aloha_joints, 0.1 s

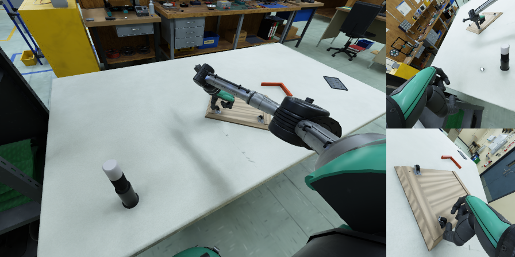R joints 66 40 -60 60 28 -100 111, 584 -443 44, -1 -5 -100, -12 -99 5, 13, tips 18 27 107, 18 67 108, 6 43 74, -10 40 66, -21 39 60. L joints 57 58 -14 110 87 -96 -8, 471 270 333, 0 0 -100, -71 71 0, 17, tips 17 -24 106, 17 -70 108, 7 -44 74, -10 -40 66, -21 -40 59. Torso joints 234. Base. Head -27 40. Camera 135 -38 525, 59 -35 -73, -45 -89 6
[0.988, 1.012, -0.237, 1.919, 1.518, -1.683, -0.144, 0.18, 0.017, -0.024, 0.106, 0.017, -0.070, 0.108, 0.007, -0.044, 0.074, -0.010, -0.040, 0.066, -0.021, -0.040, 0.059, 1.148, 0.693, -1.049, 1.050, 0.495, -1.739, 1.933, 0.14, 0.018, 0.027, 0.107, 0.018, 0.067, 0.108, 0.006, 0.043, 0.074, -0.010, 0.040, 0.066, -0.021, 0.039, 0.060, 0.234, 0.000, 0.000, 0.000, -0.473, 0.698]

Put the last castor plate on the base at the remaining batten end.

[0.988, 1.013, -0.237, 1.920, 1.518, -1.683, -0.144, 0.18, 0.017, -0.025, 0.106, 0.016, -0.070, 0.108, 0.007, -0.044, 0.074, -0.010, -0.040, 0.065, -0.022, -0.039, 0.059, 1.071, 0.847, -0.998, 1.250, 0.547, -1.775, 1.946, 0.18, 0.017, 0.024, 0.107, 0.017, 0.070, 0.108, 0.006, 0.043, 0.074, -0.010, 0.040, 0.066, -0.021, 0.039, 0.060, 0.234, 0.000, 0.000, 0.000, -0.471, 0.698]
